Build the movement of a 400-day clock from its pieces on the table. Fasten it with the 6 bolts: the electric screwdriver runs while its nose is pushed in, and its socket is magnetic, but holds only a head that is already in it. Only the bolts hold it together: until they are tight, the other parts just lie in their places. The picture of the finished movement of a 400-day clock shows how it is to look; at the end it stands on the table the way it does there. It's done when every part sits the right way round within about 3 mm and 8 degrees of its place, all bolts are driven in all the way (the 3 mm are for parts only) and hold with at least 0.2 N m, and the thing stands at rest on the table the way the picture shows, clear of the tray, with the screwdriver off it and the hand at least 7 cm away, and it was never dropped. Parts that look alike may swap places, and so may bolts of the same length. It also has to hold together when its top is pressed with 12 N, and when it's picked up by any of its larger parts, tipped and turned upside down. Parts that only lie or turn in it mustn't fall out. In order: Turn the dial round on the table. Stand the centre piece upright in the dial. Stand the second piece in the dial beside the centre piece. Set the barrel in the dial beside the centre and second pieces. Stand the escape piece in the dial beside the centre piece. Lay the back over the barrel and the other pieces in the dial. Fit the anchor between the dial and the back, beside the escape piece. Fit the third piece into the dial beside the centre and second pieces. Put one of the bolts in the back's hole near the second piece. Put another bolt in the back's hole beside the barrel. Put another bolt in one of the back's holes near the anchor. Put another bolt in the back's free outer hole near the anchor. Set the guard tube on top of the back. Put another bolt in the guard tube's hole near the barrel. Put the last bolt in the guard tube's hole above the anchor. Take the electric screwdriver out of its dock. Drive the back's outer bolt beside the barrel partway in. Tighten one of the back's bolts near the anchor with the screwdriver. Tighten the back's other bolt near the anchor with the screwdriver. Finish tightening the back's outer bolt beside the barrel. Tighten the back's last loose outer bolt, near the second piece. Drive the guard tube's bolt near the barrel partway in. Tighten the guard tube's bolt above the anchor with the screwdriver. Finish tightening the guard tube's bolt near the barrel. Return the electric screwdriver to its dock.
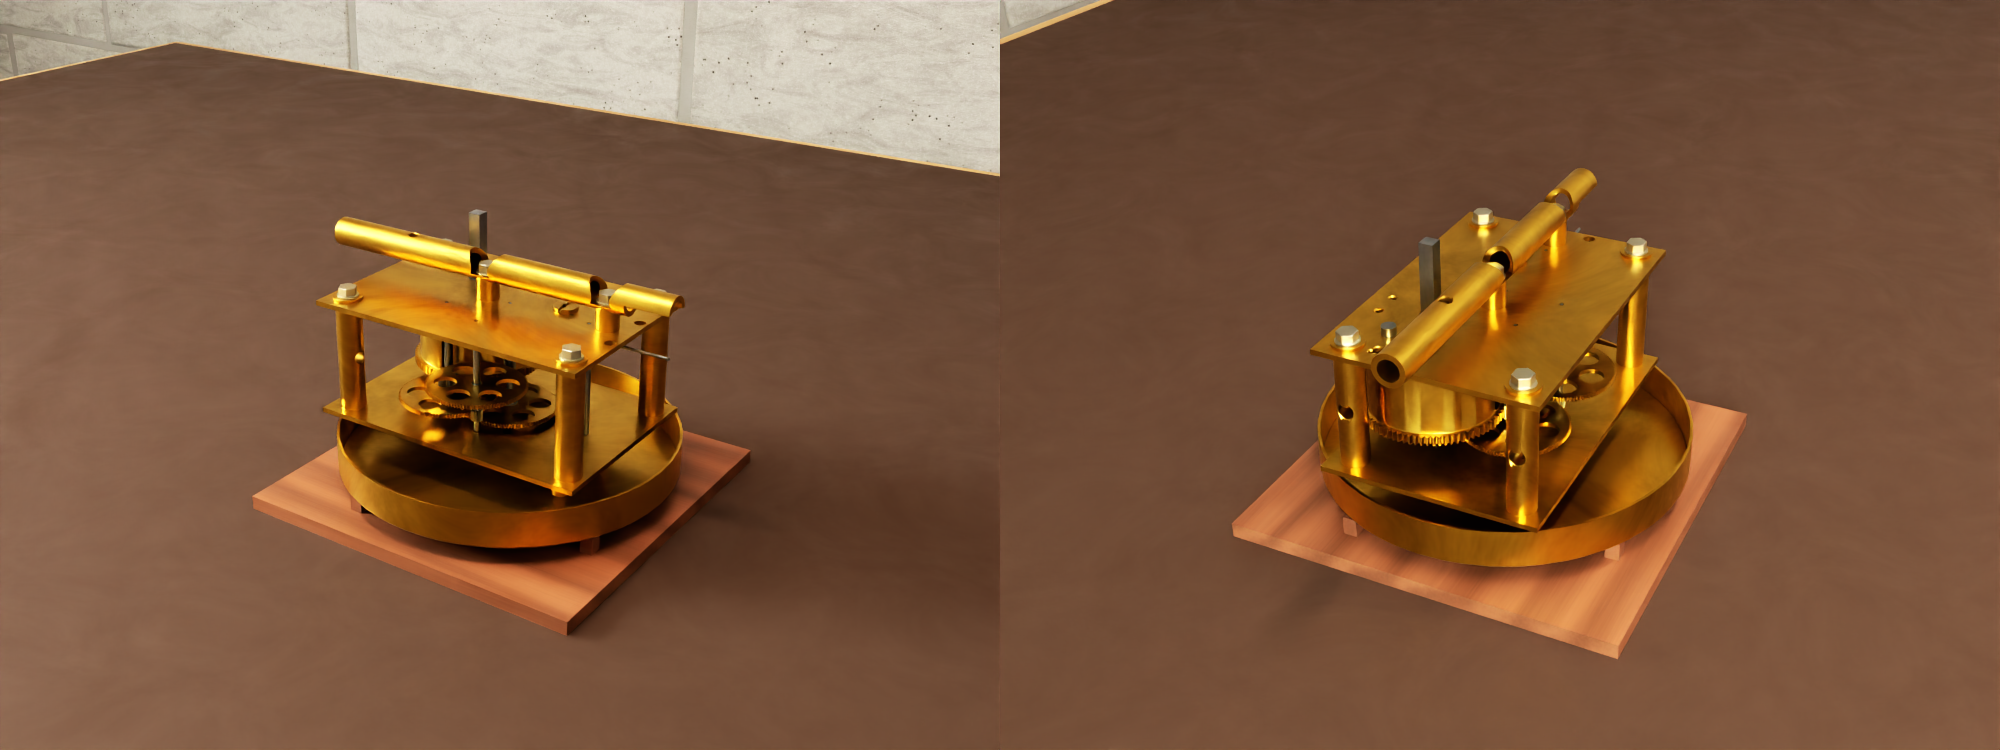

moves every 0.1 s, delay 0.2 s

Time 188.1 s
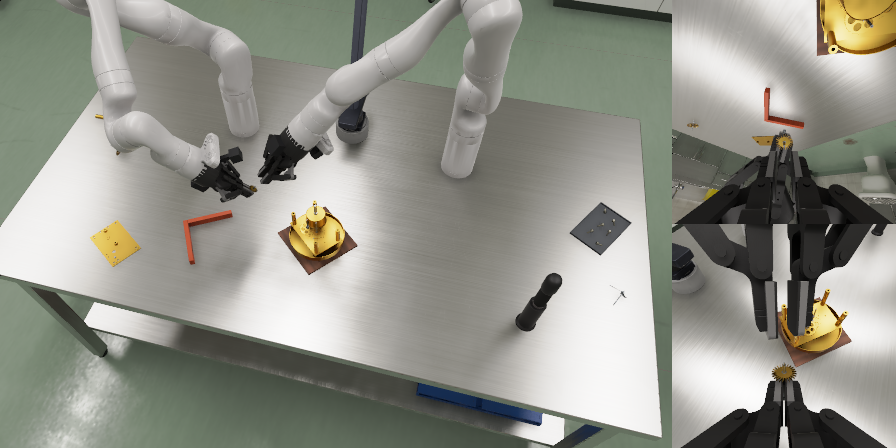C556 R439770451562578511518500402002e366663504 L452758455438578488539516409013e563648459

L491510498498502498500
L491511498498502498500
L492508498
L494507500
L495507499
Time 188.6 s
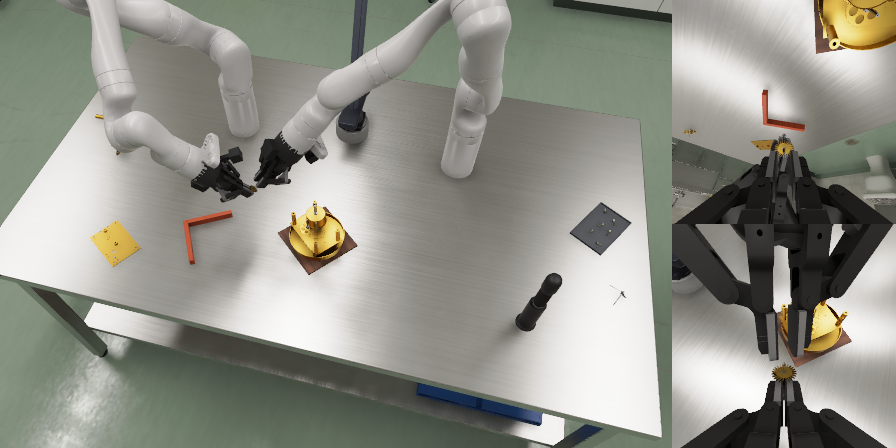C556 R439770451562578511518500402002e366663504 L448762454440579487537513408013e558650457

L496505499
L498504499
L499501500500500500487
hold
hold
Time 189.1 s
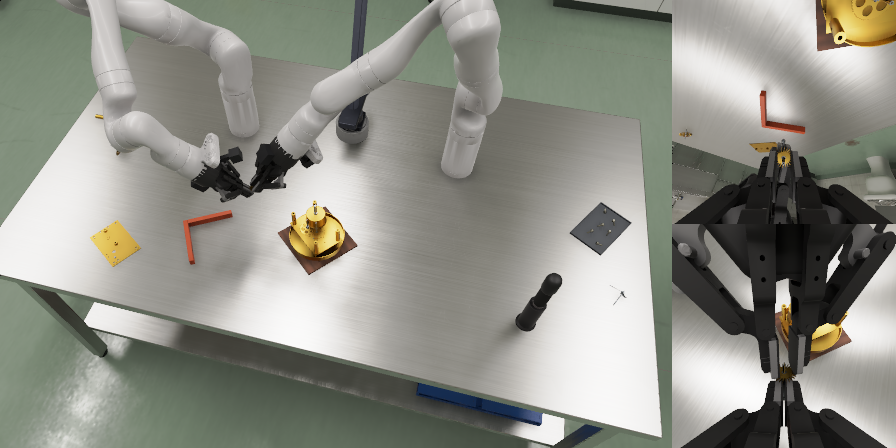C556 R439770451562578511518500402002e366663504 L446765454440579487537513408013e554652457

hold
hold
L499500500
hold
R500500500
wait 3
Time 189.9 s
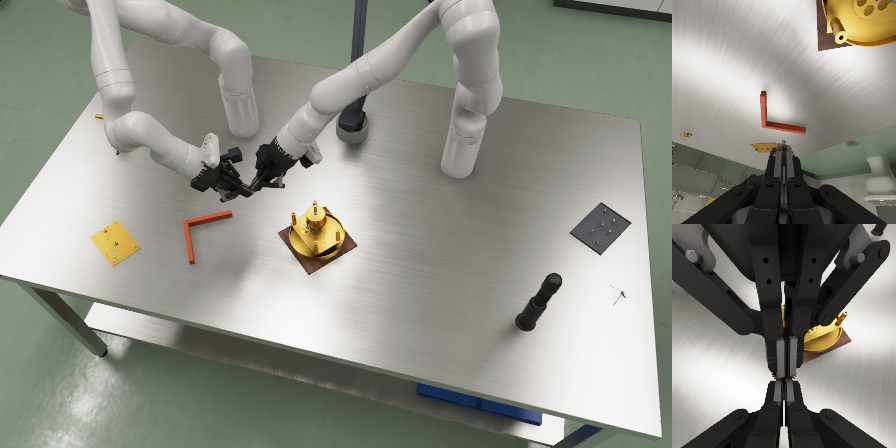C556 R439770451562578511518500402002e365663504 L446765454440579487537513408001e553652457

hold
hold
Le502504492
hold
hold
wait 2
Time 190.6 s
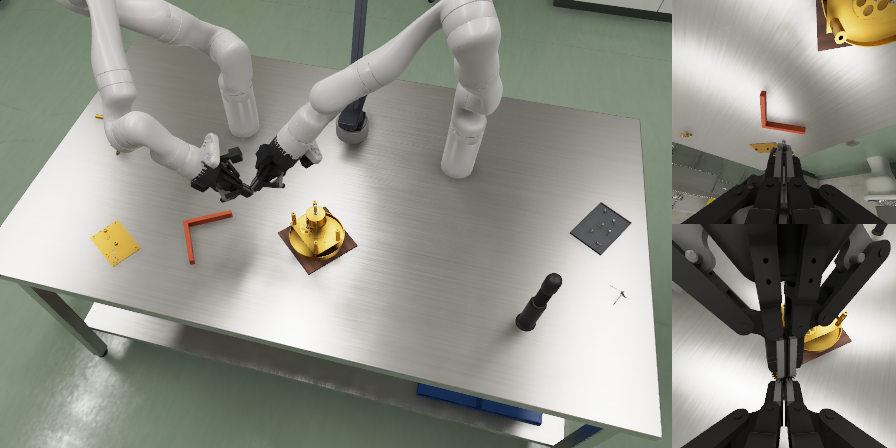C556 R439770451562578511518500402002e366663504 L446765454440579487537513408001e554653455

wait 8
L500500500
hold
hold
hold
hold
hold
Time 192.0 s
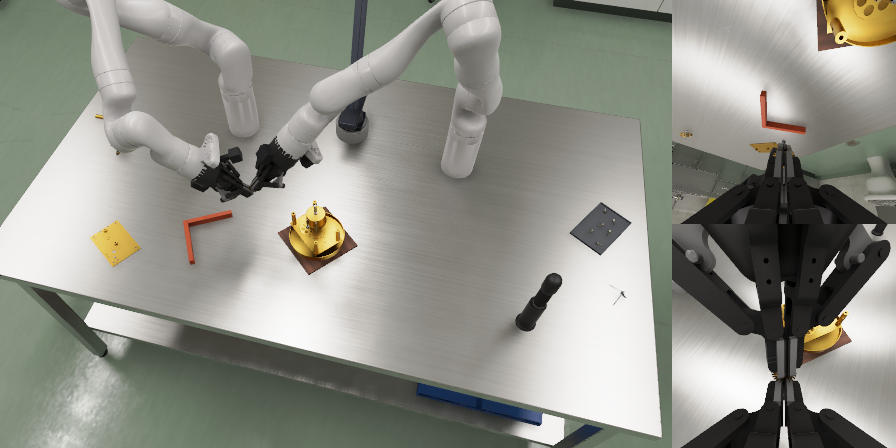C556 R439770451562578511518500402002e365663504 L446765454440579487537513408001e554653455

hold
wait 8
R500500500500500500514
R500500500500500500508
hold
hold
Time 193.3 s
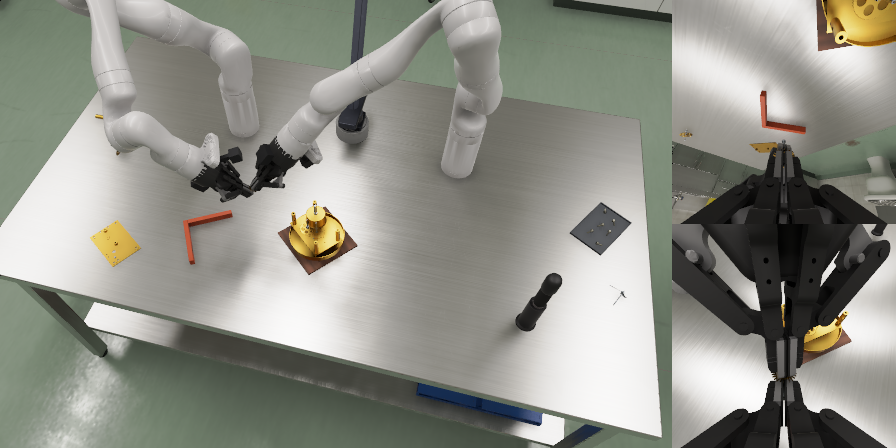C556 R439770451562578511518500402002e365663504 L446765454440579487537513408001e554653455

hold
R499499500
R498498499
R494493498
R490486498500499500540e504494507
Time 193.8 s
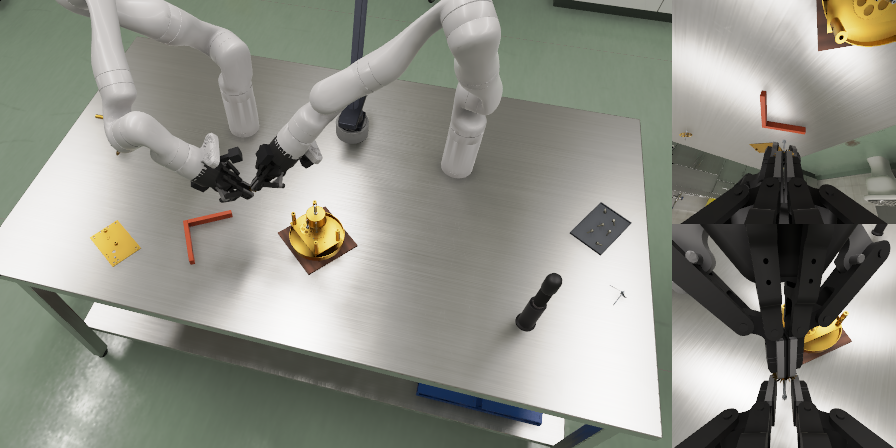C556 R439770451562578511518500402014e365663504 L446765454440579487537513408001e554653455

R490477497499498499540
R494470496497496497540
R504463493495493494530
R515459490494491492500 L501499499
R525464486493490491500 L507493497503498498500
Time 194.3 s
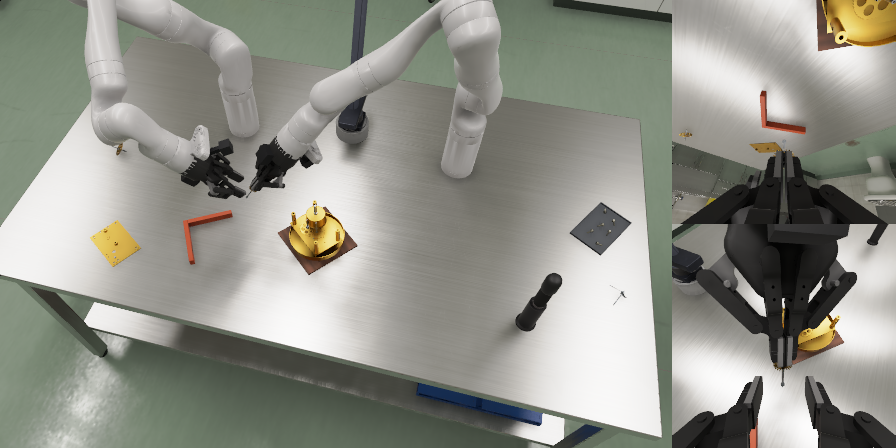C556 R435761450563577511520498402053e366660508 L446765454440579487537513408001e554653455

R532474482492490490500 L515485493506496496500
R536493481491490490500 L526481488509495493500
R536510480491490490500 L535483486512494490500
R532525483492491490500 L542489484514493489500
R526533486491492491500 L545496483514492489500
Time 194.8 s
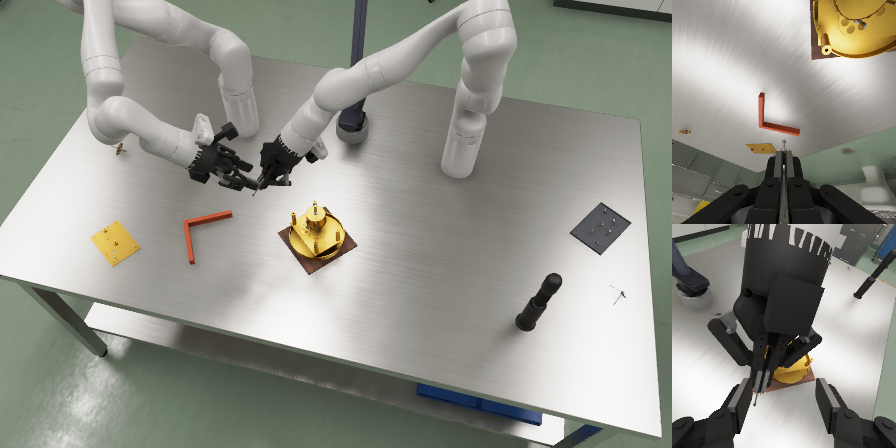C556 R448746442572568513535480408061e365664503 L452760451445583490542517411001e562654449

R521541489490492491500 L544504483513492489500
R518545490489492490500 L540509485511493490500
R515550493489492490500 L534515487509493490500
R513551494489492490500 L529518488508493491500
R510550496489493490500 L526524489508493490500
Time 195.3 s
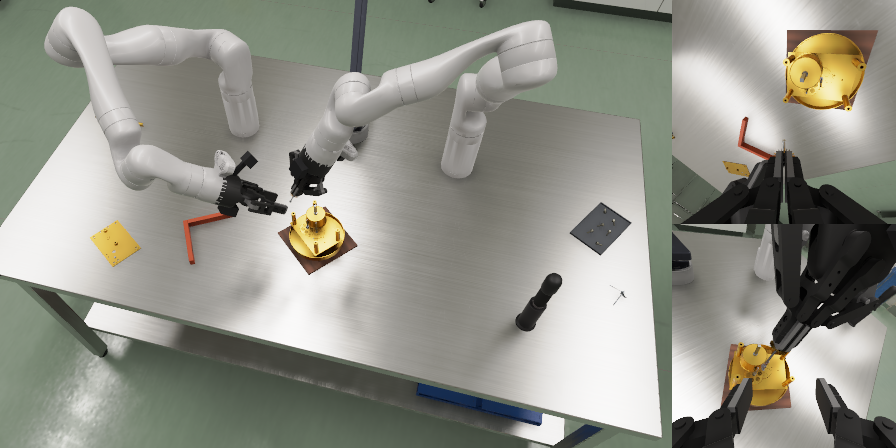C556 R461763435580558515544459420061e357686485 L473758443461592503557527422001e578659439

R508548496489494490500 L525529489508493490500
R505537497491496493500 L520535493508494491500
R503524499495497496500 L514536495506494493500
R501510499 L509535498503496495500
R500505500499500500500 L504531499
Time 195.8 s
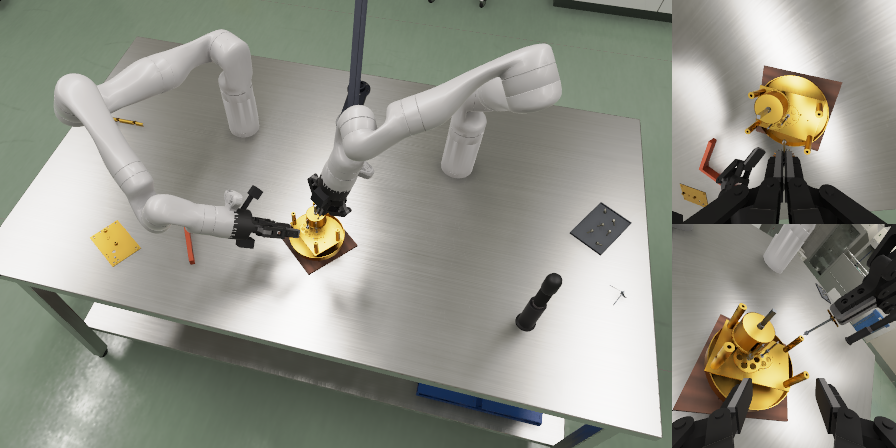C556 R466788433588546516544438435061e349718475 L487771438475596512570527434001e579666431

L501525500500500499500
L500519499
L500512500
L500507500
hold
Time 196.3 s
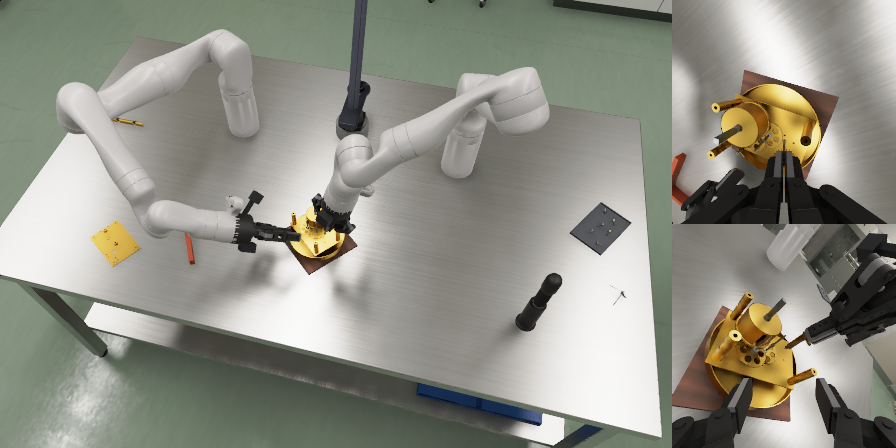C556 R467790433588545515544436437061e348721475 L489786437480597515574525438001e574673425

hold
hold
hold
hold
hold
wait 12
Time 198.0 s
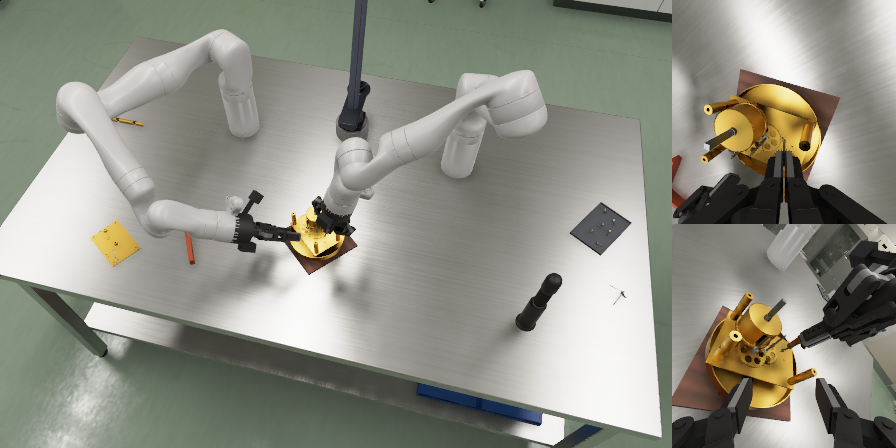C556 R466790433588545515544436437061e349721475 L489788437480597515574525438001e574673425

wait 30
L500501501
L499502501499500501500
L499503502499499502500
L499502501499499502500
L500502500
hold
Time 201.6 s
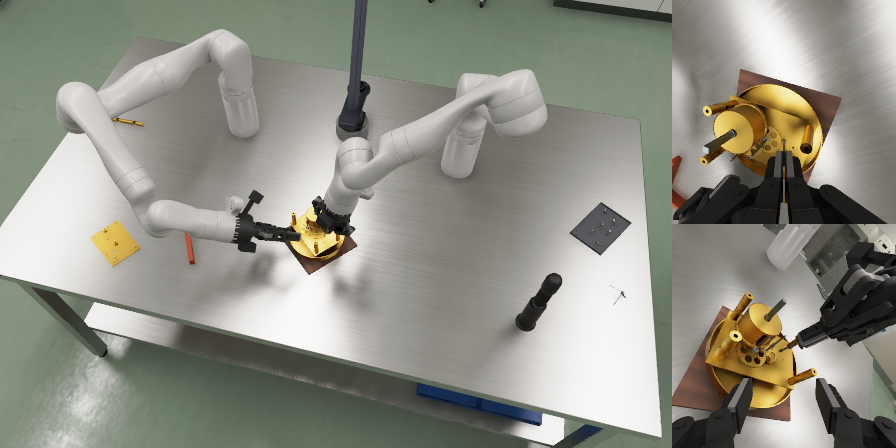C556 R466790433588545515544436437061e348721475 L489788438478597514574526438001e574673425

hold
hold
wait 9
L499500500
L499500500500500499500
hold
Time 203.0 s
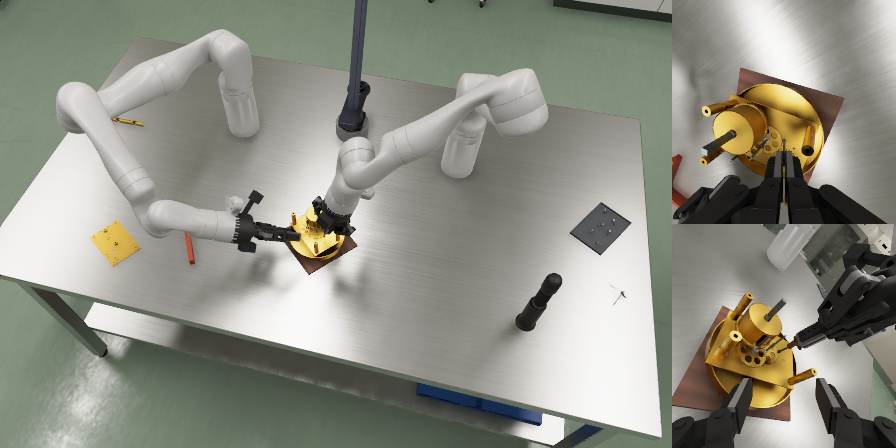C556 R466790433588545515544436437061e349721475 L489789438478597513574526438001e574673425

hold
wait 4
L500502500
L500503500
hold
hold
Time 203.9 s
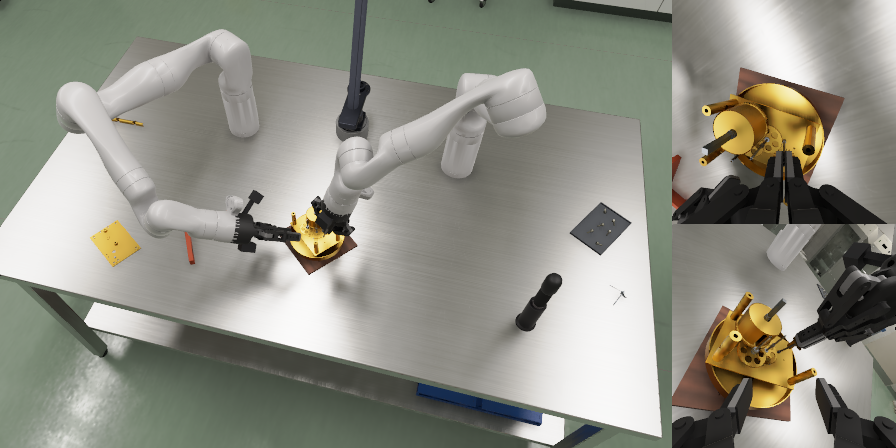C556 R466790433588545515544436437061e349721475 L488789438478597513574525438001e573673425

hold
hold
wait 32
L500501501500500499500
L499501501499500498500
L499501502498500497500
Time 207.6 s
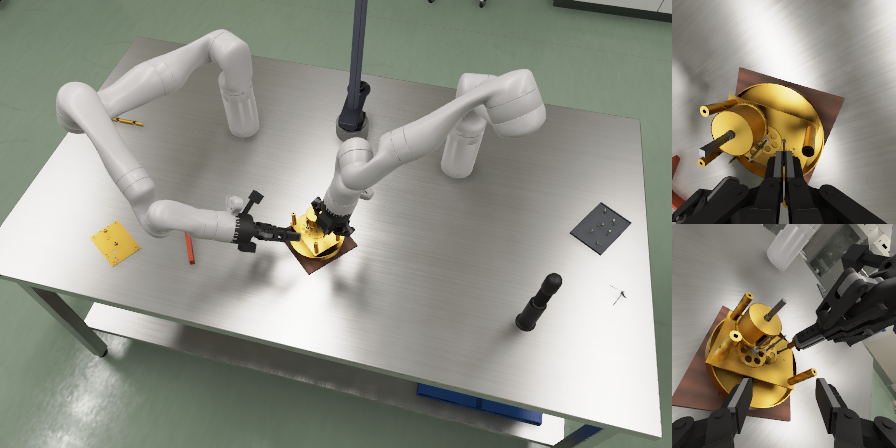C556 R466790433588545515544436437061e349721475 L488789438478597513574525438001e573673425

L498501502497500496500
L498501502497500495500
L498501502497501495500
L498501502497500495500
L498501502497500496500
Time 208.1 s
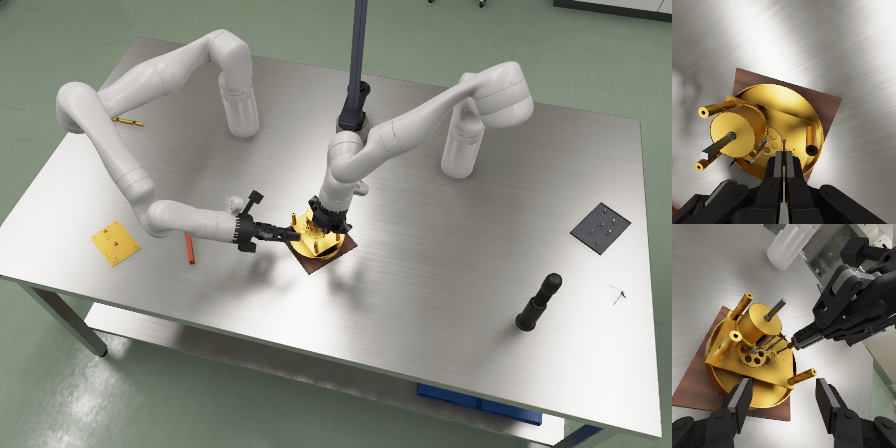C556 R466790433588545515544436437061e349721475 L488789438485598509576518437001e568671428

L498501502497500496500
L499501501497500496500
L498501502497501496500
L498501502497501495500
L498501502497500495500
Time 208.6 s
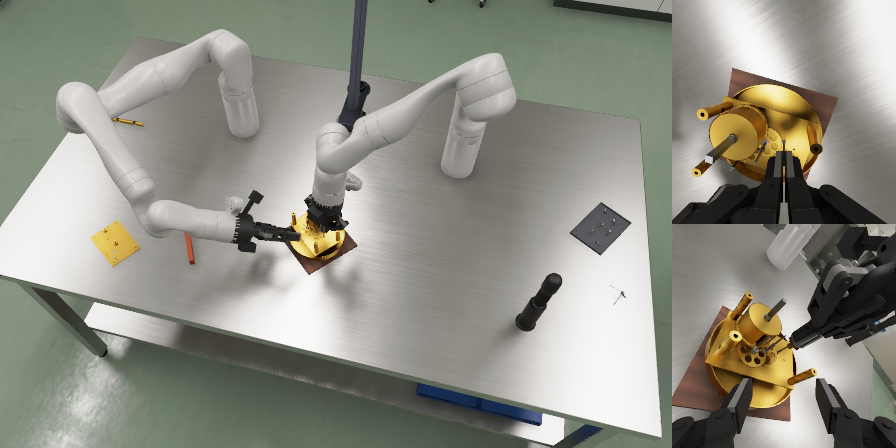C556 R466790433588545515544436437061e349721475 L487789439492600504576509436001e560669431

L498501502497500496500
hold
L499501501499500499500
L500501500499500499500
hold
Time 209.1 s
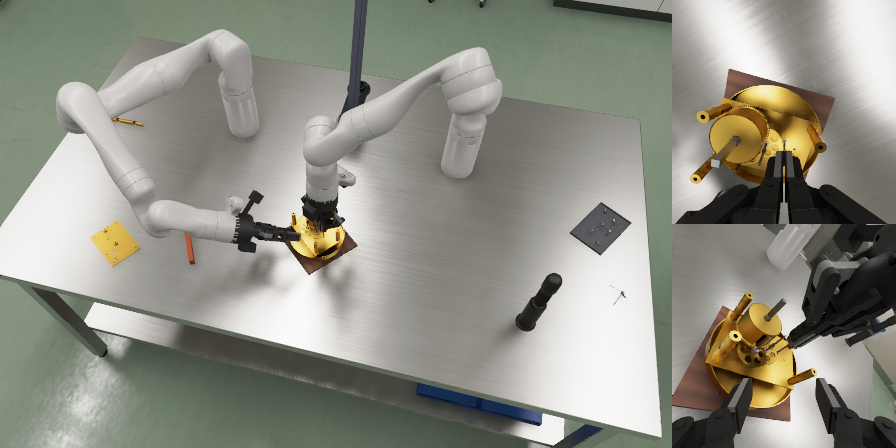C556 R467790433588545515544436437061e349721475 L486789440498600500576501435001e554669434

hold
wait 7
L500501500500500500509
hold
hold
hold
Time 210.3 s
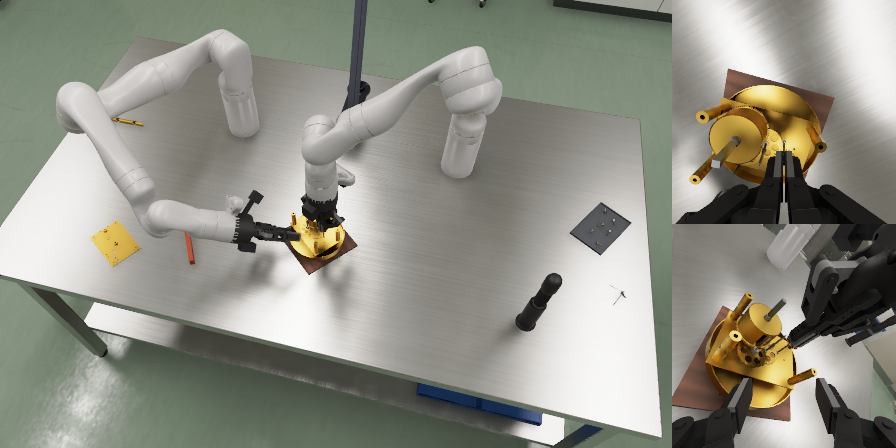C556 R466790433588545515544436437061e348721475 L486789440499600499576500435001e553668435

hold
L500500500
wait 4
L500500500500500500503
hold
hold
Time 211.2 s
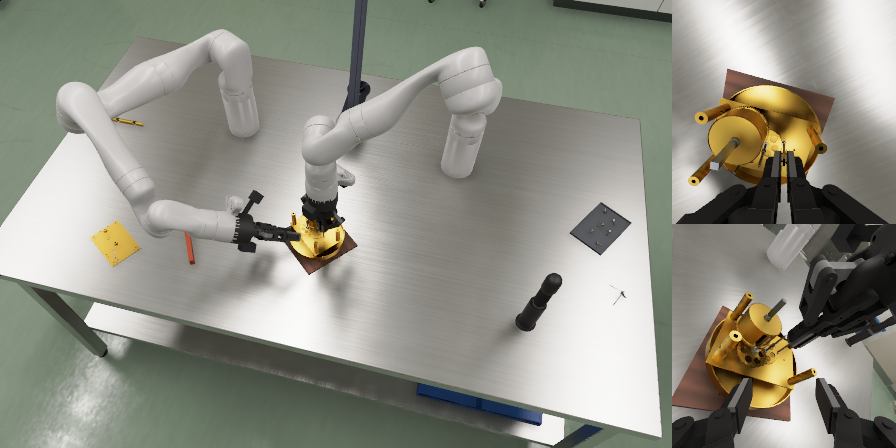C556 R466790433588545515544436437061e349721475 L486789440499600499576500435005e553669434

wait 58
R500499500500500500490
R496495500503502502500 L500498500
R491490501506504504500 L500495500
R486485501509506507500 L500491500
R483482501511507508500 L500488500
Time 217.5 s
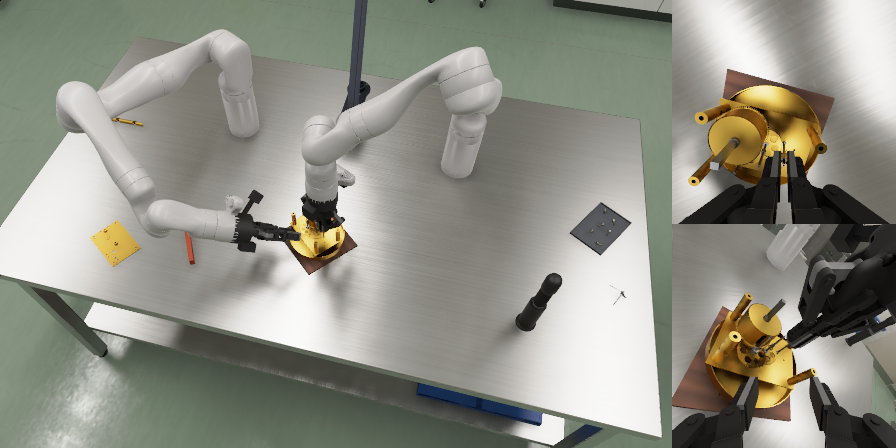C556 R466790433588545515544437436051e349720475 L486789440499600499576500435006e553669434

R480480500512508509500 L500479500
R478482501513509509500 L499470500
R477483502513509509500 L499467499
R476485501513509509500 L501471499
R475486501512510510500 L501480499
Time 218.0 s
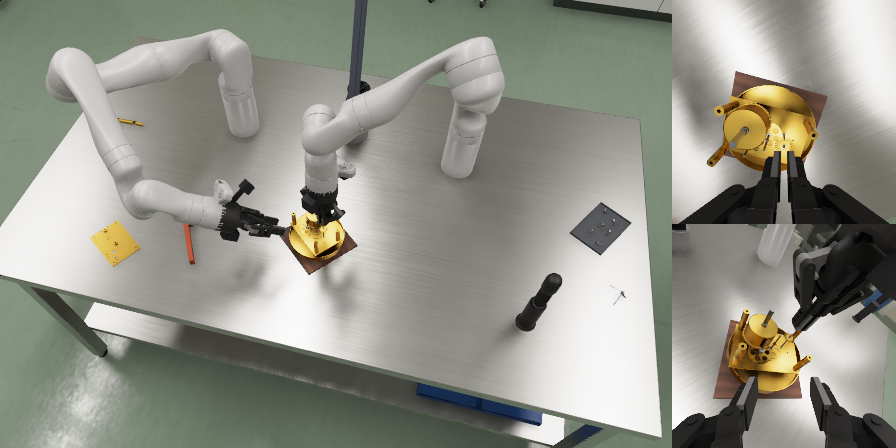C556 R457781433582555514542458420051e351700481 L486780440499600499576500435006e556665437

R475487501512510509500 L500489500
R473489502512510509500 L499496500
R471490501512511509500
R471490501511512510500 L500500501
R471491502511512510500
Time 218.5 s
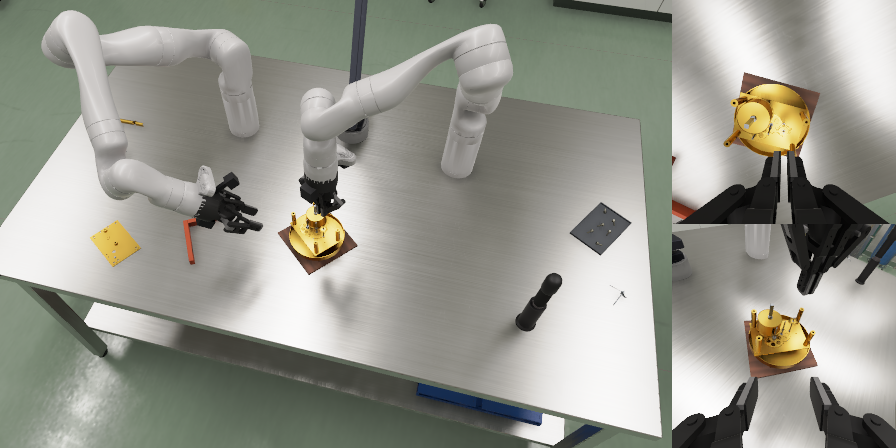C556 R443774434575565513530484406051e356683488 L486771440499600499576500435006e559661440

R471492502511512509500
R471494502510512509500
R471495502510512509500
R472494502510513509500
R471495502509513509500
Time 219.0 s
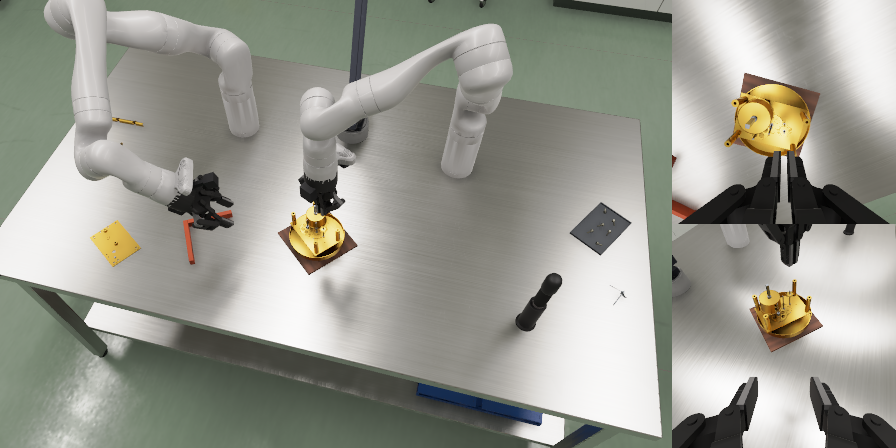C556 R427770435565575511509506401051e362671495 L486771440499600499576500435006e559661440

R471496502509513509500
R470498502509514509500
R470498501508514509500
R470498501508514509500
R470499501507514509500
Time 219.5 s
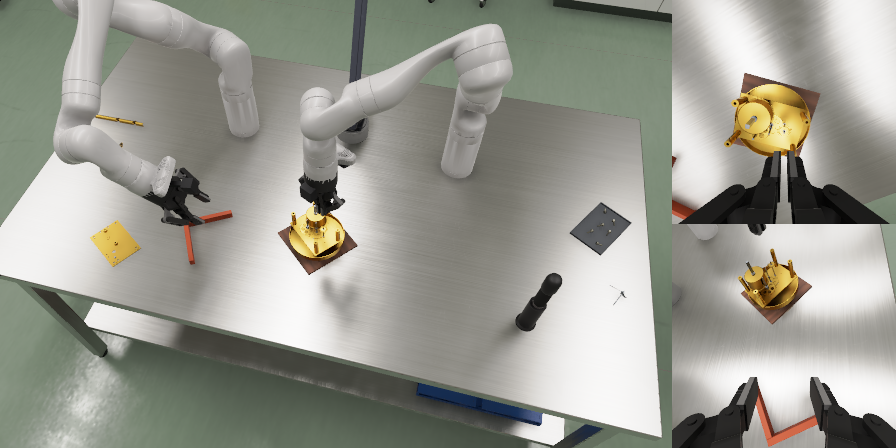C556 R412767436555583509483522404051e368664499 L486771440499600499576500435006e559661440

R470500501507515508500
R470500502507515508500
R471500503506515509500
R471501502505515509500
R471502502505515508500
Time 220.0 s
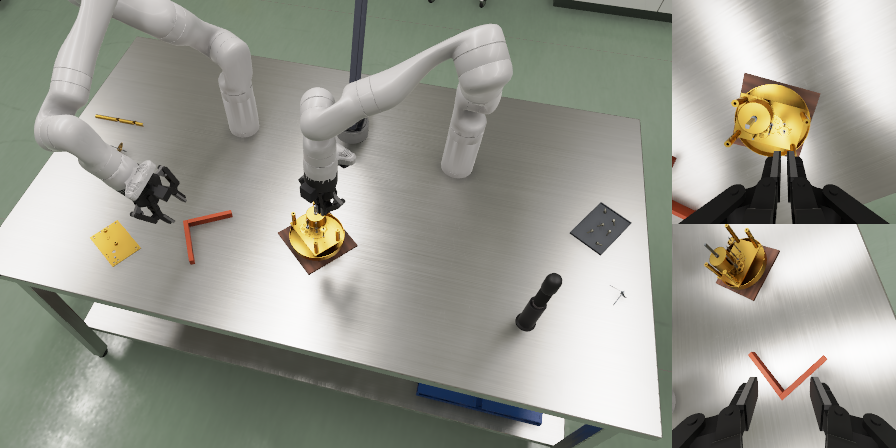C556 R396767437544589507454530416051e372660501 L486771440499600499576500435006e559661440

R471502502505515508500
R471502501505516508500
R471504502504516508500
R471505502504516508500
R471505501503516508500
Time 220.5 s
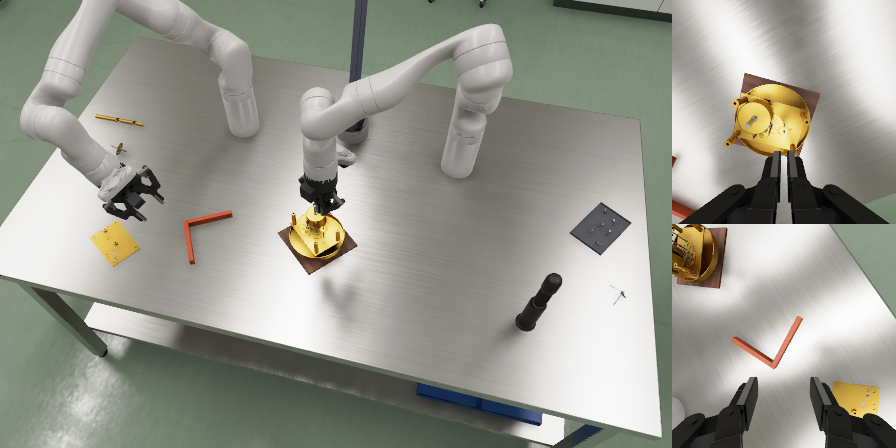C556 R380768438532595505429528435051e376657502 L486771440499600499576500435006e559661440

R470506501503517509500
R470507502502517509500
R472508501502517508500
R471510503502517508500
R472511502501517508500
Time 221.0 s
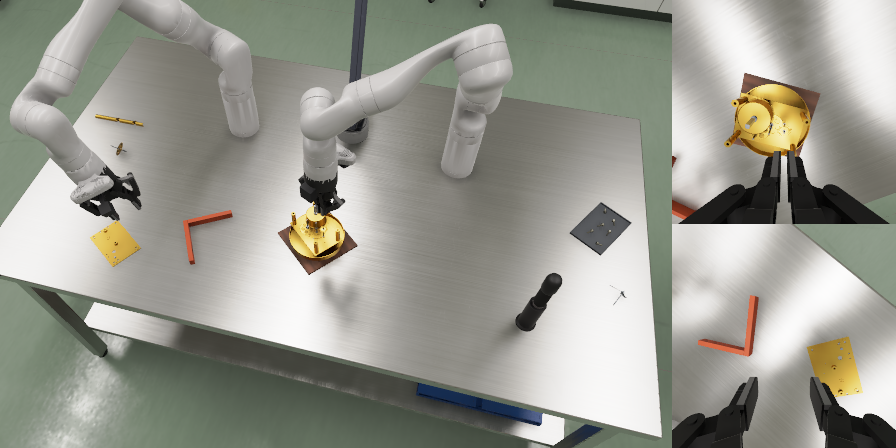C556 R365770438519598502410519462051e378657501 L486771440499600499576500435006e559661440

R473513502500517508500
R475514501500516507500
R477514501500515507500
R483511501500511505500
R490507501500507504500
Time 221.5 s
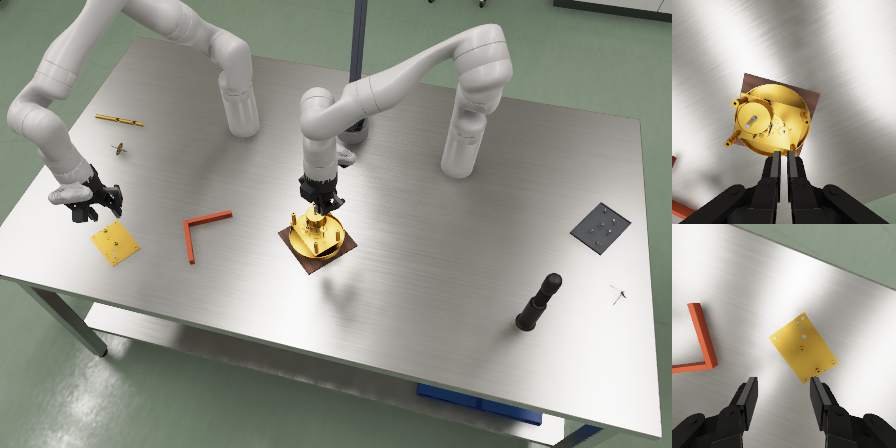C556 R350777440507600500401507492051e379658499 L486771440499600499576500435006e559661440

R496504500
hold
hold
R500499500499500500500
hold
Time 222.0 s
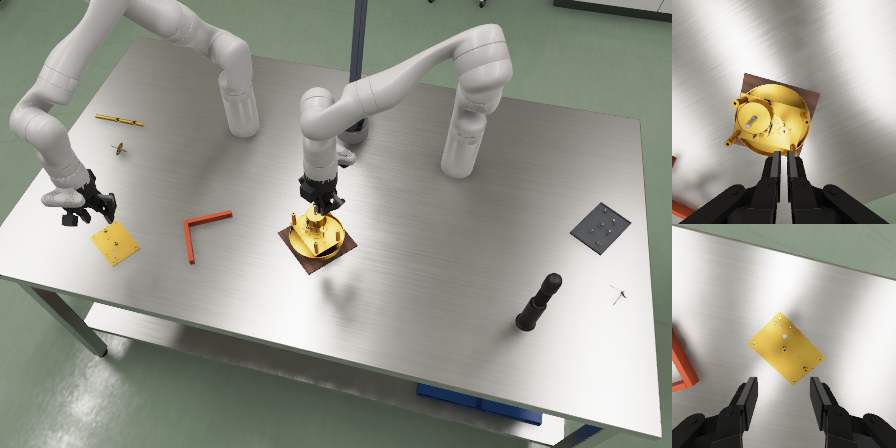C556 R345780440501600500400501504051e380658497 L486771440499600499576500435006e559661440

hold
hold
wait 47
R500503500500500500471
R500509500
R500519501
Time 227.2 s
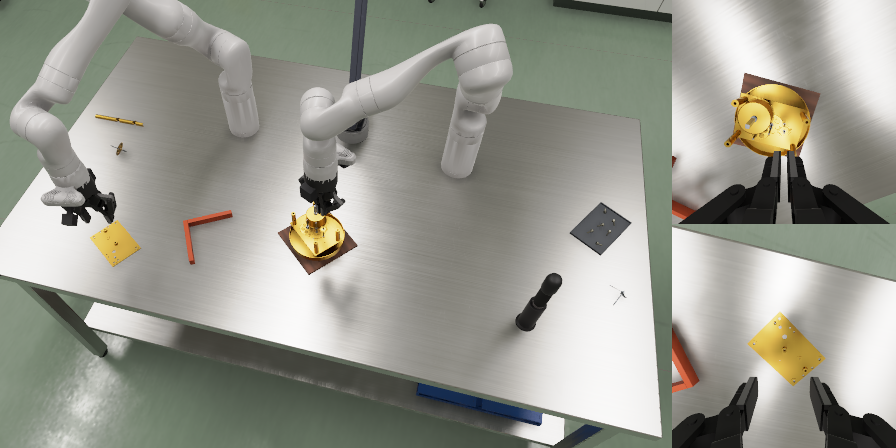C556 R345780440501600499400501504051e380658498 L486771440499600499576500435006e559661440

R500528501
R500531501501501501500
R501530501
R501528500
R500529501500500501500
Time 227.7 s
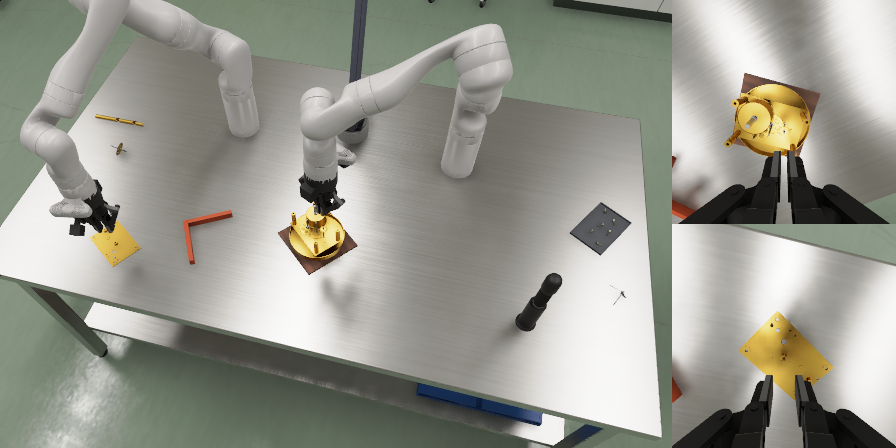C556 R345792440501600500400501505022e377662493 L486771440499600499576500435006e559661440

R500526500
R500519500
R500514501
R500511501
R500508500
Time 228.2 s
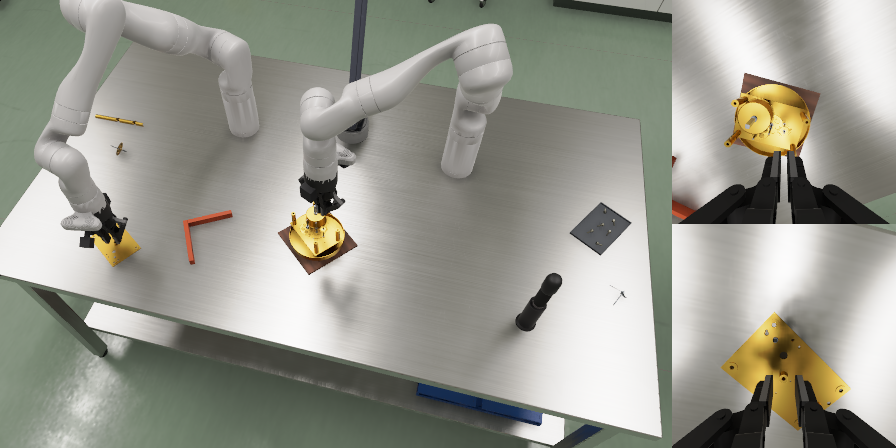C556 R345805441500600500400500505022e374668488 L486771440499600499576500435006e559661440

hold
R500502500500500500478
hold
hold
hold
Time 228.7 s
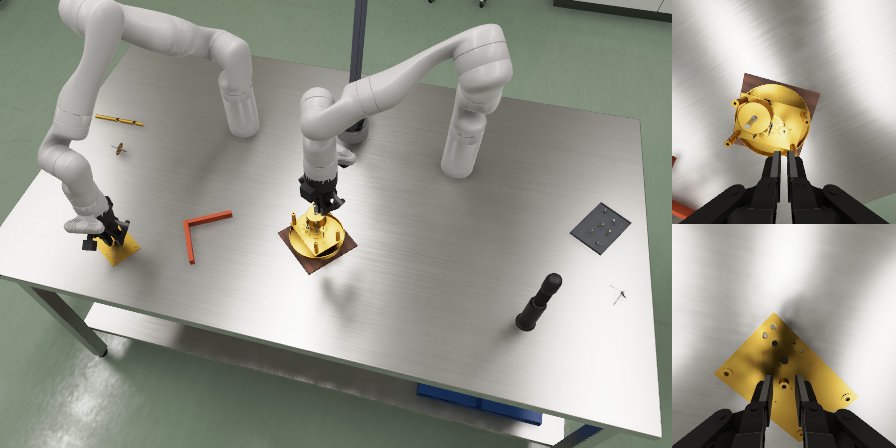C556 R345807441500600500400500505022e373670487 L486771440499600499576500435006e559661440

hold
hold
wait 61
L500500500500500500540
L500499500501497500540
L501497500501492501540
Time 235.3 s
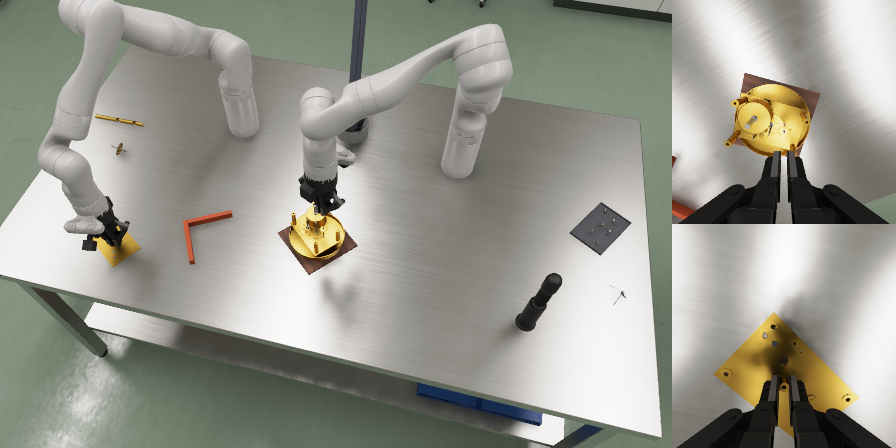C556 R345808441500600500400500505009e373670486 L486771440499600499576500435006e559661440

L501494499502487502540
L501493499502484503522
L500493499503482503500
L500493500503482502500
L500492499503481502500
